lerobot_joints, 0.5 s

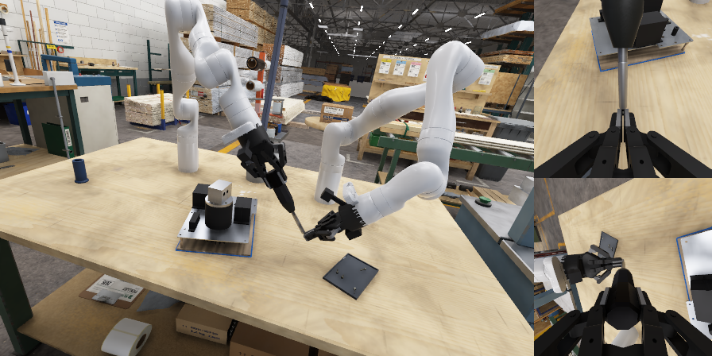R joints 32 38 -13 80 -28 42 -27, 470 189 228, 0 58 -82, -7 -81 -58, 34. L joints -47 52 -30 103 -24 52 132, 470 317 85, 0 -73 -69, -100 0 0, 2. Camera 1110 328 501, -89 -22 -39, -28 95 10
{"right_j1.pos": 32.0, "right_j2.pos": 37.9, "right_j3.pos": -13.0, "right_j4.pos": 79.6, "right_j5.pos": -27.8, "right_j6.pos": 42.5, "right_j7.pos": -27.2, "right_grip.pos": 40, "left_j1.pos": -46.6, "left_j2.pos": 52.1, "left_j3.pos": -30.1, "left_j4.pos": 102.8, "left_j5.pos": -24.0, "left_j6.pos": 52.3, "left_j7.pos": 131.6, "left_grip.pos": 2}

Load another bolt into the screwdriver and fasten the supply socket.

{"right_j1.pos": 30.9, "right_j2.pos": 35.5, "right_j3.pos": -11.9, "right_j4.pos": 79.0, "right_j5.pos": -26.5, "right_j6.pos": 46.7, "right_j7.pos": -28.3, "right_grip.pos": 28, "left_j1.pos": -47.5, "left_j2.pos": 49.9, "left_j3.pos": -28.9, "left_j4.pos": 101.3, "left_j5.pos": -23.8, "left_j6.pos": 55.9, "left_j7.pos": 128.5, "left_grip.pos": 20}
